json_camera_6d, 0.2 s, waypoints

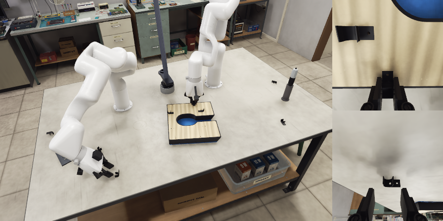R -269 273 1048, 62 56 56, -12 -63 77, 40. L 171 -64 1399, 5 77 63, -100 6 0, 16. Camera 923, -6 -77 -64
{"right": {"position": [-0.269, 0.273, 1.048], "rotation": [-0.777, 0.539, 0.325, -0.120, -0.633, 0.765], "gripper": 0.040}, "left": {"position": [0.171, -0.064, 1.399], "rotation": [0.032, 0.632, -0.775, -0.998, 0.056, 0.005], "gripper": 0.016}}

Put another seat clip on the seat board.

{"right": {"position": [-0.265, 0.280, 1.056], "rotation": [-0.777, 0.540, 0.325, -0.120, -0.633, 0.765], "gripper": 0.040}, "left": {"position": [0.171, -0.062, 1.399], "rotation": [0.025, 0.637, -0.770, -0.998, 0.056, 0.015], "gripper": 0.009}}
